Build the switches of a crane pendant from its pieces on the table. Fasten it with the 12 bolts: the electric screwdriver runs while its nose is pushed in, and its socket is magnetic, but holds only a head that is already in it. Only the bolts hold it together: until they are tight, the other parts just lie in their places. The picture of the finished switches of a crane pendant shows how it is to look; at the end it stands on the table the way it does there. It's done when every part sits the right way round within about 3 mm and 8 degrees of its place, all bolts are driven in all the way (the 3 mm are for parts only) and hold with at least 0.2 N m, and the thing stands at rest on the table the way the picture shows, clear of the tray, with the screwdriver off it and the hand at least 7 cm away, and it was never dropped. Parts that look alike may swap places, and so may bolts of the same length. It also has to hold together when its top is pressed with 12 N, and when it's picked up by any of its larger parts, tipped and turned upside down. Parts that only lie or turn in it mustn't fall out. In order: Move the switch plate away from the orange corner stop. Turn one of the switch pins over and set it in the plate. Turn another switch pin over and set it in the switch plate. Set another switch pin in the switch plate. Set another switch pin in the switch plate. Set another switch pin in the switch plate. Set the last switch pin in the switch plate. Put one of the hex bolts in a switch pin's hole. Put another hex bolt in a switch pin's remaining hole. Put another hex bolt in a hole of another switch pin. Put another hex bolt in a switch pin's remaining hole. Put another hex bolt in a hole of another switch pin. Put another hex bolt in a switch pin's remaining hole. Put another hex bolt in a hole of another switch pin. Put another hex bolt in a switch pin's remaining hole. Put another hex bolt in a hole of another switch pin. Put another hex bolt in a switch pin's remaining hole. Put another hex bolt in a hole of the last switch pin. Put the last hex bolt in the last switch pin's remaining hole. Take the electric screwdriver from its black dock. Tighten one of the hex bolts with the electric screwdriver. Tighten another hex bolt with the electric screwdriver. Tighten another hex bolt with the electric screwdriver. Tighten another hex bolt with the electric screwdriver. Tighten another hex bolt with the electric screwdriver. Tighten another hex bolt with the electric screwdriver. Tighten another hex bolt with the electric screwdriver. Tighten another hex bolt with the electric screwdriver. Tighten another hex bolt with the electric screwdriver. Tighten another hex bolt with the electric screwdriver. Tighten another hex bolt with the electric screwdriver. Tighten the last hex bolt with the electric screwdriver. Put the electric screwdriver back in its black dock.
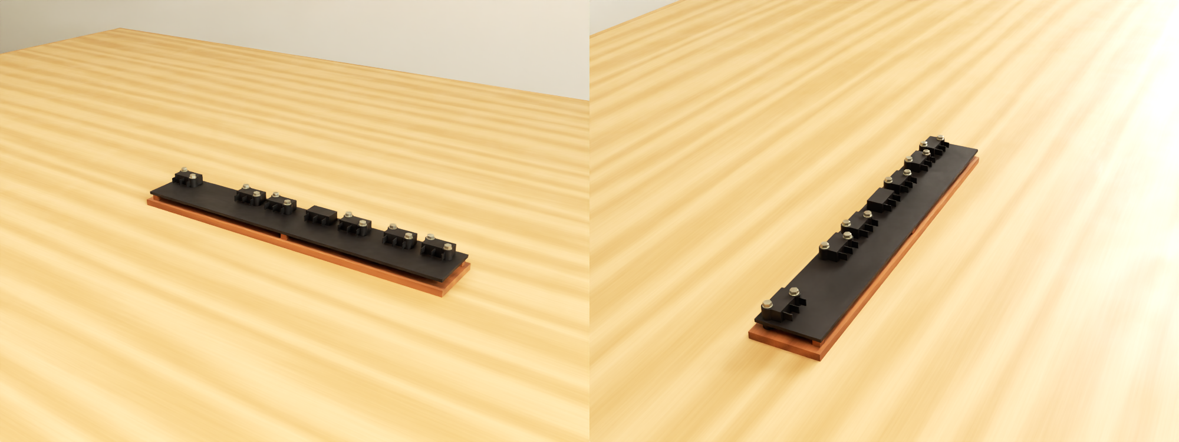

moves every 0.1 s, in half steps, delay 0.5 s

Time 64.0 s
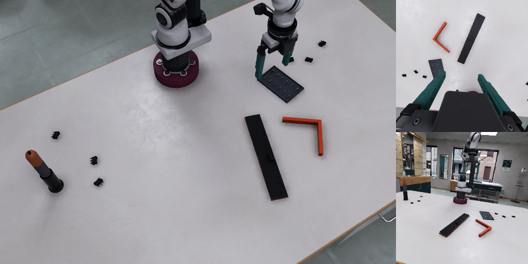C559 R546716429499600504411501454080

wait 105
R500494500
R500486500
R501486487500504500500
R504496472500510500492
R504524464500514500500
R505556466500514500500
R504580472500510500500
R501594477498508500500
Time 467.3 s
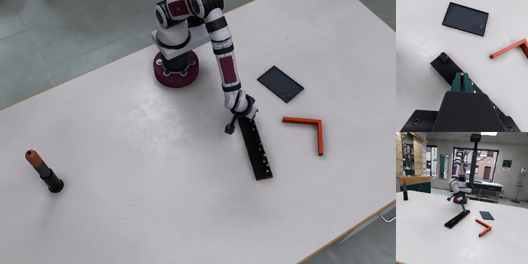C559 R543786434528590533578499437006

R500500500
R500498500
R500496500
R500496500
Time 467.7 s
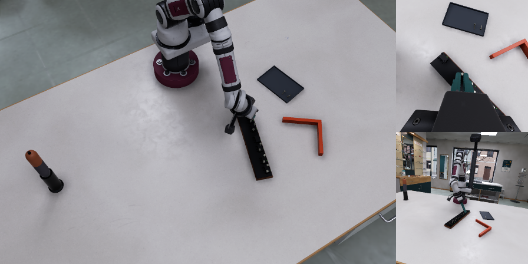C559 R543786434528590533578499437006

hold
hold
hold
hold
hold
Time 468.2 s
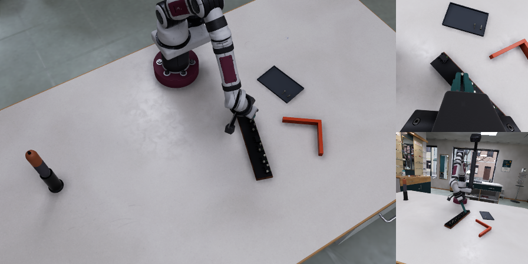C559 R543786434528590533578499437006

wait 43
R502502498
hold
R500504500
hold
hold
R500502500
hold
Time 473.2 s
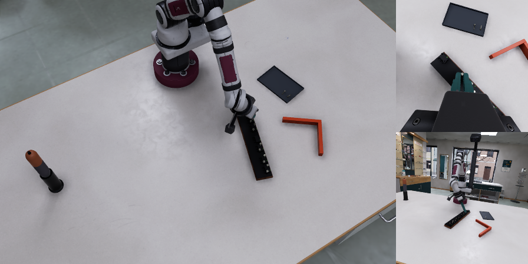C559 R543786433528590533578499437006

R500502500
hold
R500502500
hold
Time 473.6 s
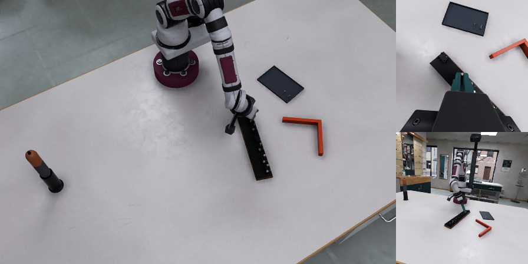C559 R543787433528590533578499437006

hold
hold
hold
hold
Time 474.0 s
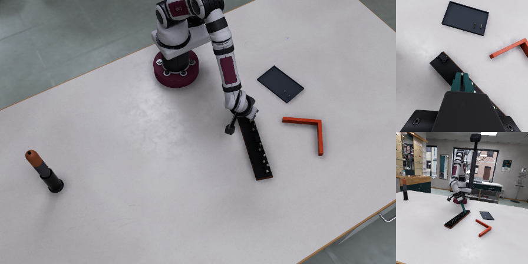C559 R543787433528590533578499437006

hold
hold
hold
hold
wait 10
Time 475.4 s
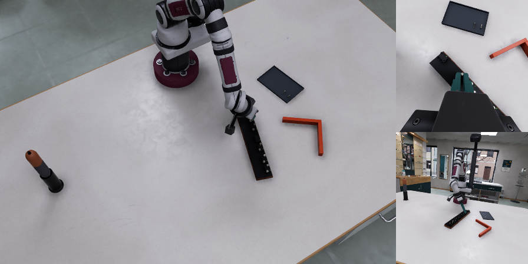C559 R543787433528590533578499437006

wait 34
R500502500
R500504500
R500506500
R500506500500500500506
R500504500
hold
hold
hold
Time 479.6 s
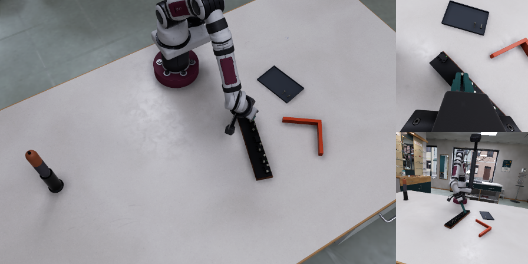C559 R543788433528590533578499437006

R500496502
R502488502498500502500
R507484505493500506500
R514484509488502511500
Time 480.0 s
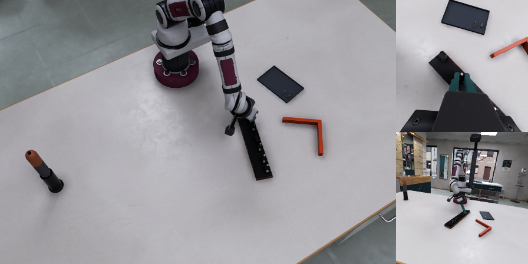C559 R543788433528590533578499437012

R519490514483502516500
R520494518480502519500
R521494520478502519500
R521494520478500519500
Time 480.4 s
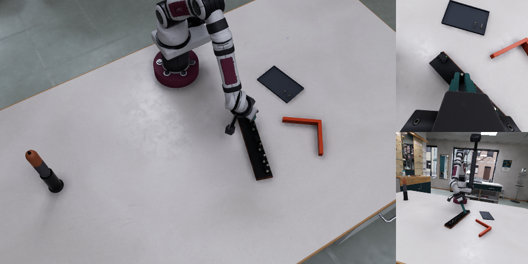C559 R543786434526591531577499437012

R523496520477500517500
R522498518479502517500
R520498518479502517500
R523498520478502519500
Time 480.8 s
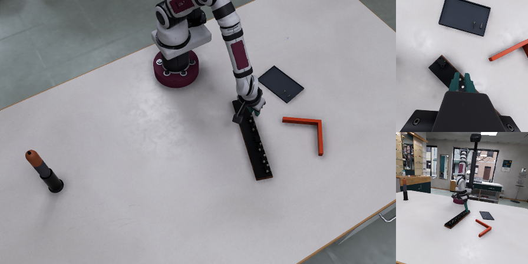C559 R547785437516597519577500436012

R526498523476502522500
R528500527472502522500
R533500530467504528500
R538500533462504531500
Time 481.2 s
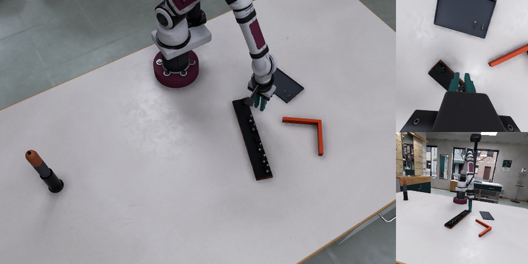C559 R551784441502600503576500435012

R542500534458502534500
R542502534460502533500
R538506535462502531500
R538510533463502529500
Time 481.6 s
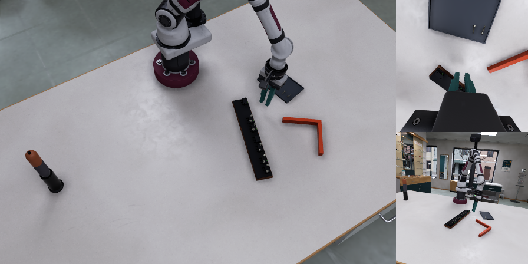C559 R557783447485597483576501435012

R535514529465502528500
R532518526469502525500
R527520523474502522500
R522518516480502519500
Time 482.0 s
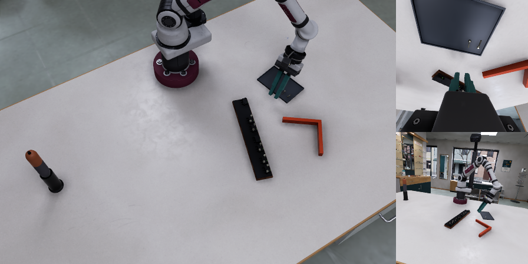C559 R566783455462582457574500433012

R515516511485500514500
R508512508490500508500
R505510505495500505500
R502508502
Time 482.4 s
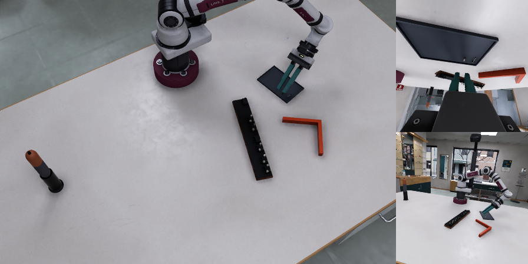C559 R573785462447560440573497432012

R502506500500500502500
hold
hold
hold
